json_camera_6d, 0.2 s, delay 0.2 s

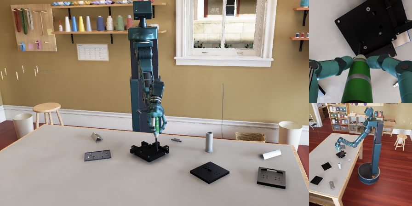R 9 153 1597, 4 96 27, 27 -28 92, 24, tips 0 -22 150, 17 10 150, -18 10 150. Base. Camera 1548, -3 -95 -30
{"arm": {"position": [0.009, 0.153, 1.597], "rotation": [-0.961, -0.036, 0.272, 0.272, -0.275, 0.922], "gripper": 0.024, "thumb": [0.000, -0.022, 0.150], "index": [0.017, 0.010, 0.150], "middle": [-0.018, 0.010, 0.150]}, "base": [0.000, 0.000, 0.000]}

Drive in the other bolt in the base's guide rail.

{"arm": {"position": [0.009, 0.162, 1.600], "rotation": [-0.962, -0.038, 0.272, 0.271, -0.280, 0.921], "gripper": 0.010, "thumb": [0.000, -0.002, 0.140], "index": [-0.010, 0.001, 0.135], "middle": [0.010, -0.005, 0.130]}, "base": [0.000, 0.000, 0.000]}
